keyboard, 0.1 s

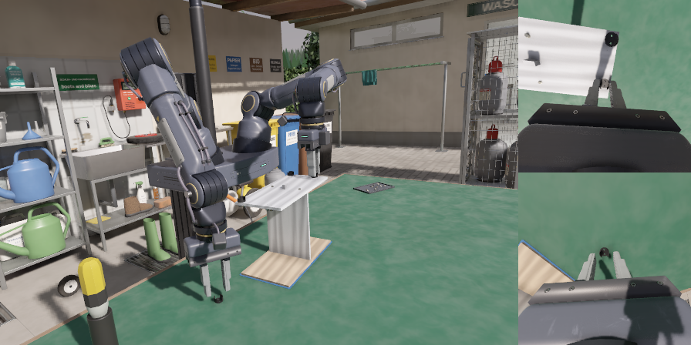R -122 402 659, -1 100 0, -91 0 -41, 32. L 140 222 930, 0 100 0, 50 0 86, 19. Base. Camera 436, -2 23 97, 100 7 0

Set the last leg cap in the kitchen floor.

R> f2 L> x19
